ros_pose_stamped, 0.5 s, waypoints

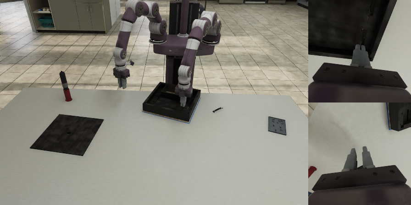R 419 -398 155, 0 0 -100, 50 87 0, 20. L 511 -10 93, 0 3 -100, 34 94 3, 2. Base. Camera 1647 -126 877, -82 -5 -56, -6 100 0
right_pose: {position: {x: 0.4189, y: -0.3981, z: 0.1551}, orientation: {x: -0.259, y: -0.966, z: 0.002, w: 0.002}}
right_gripper: {position: 0.0197}
left_pose: {position: {x: 0.5109, y: -0.0104, z: 0.0927}, orientation: {x: -0.172, y: -0.985, z: -0.017, w: 0.002}}
left_gripper: {position: 0.0018}
base: {forward: 0.0000, left: 0.0000, turn_left: 0.000}

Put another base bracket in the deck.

right_pose: {position: {x: 0.4190, y: -0.3980, z: 0.1550}, orientation: {x: -0.259, y: -0.966, z: 0.002, w: 0.002}}
left_pose: {position: {x: 0.5096, y: -0.0103, z: 0.0499}, orientation: {x: -0.172, y: -0.985, z: -0.013, w: 0.002}}
left_gripper: {position: 0.0033}
base: {forward: 0.0000, left: 0.0001, turn_left: 0.000}
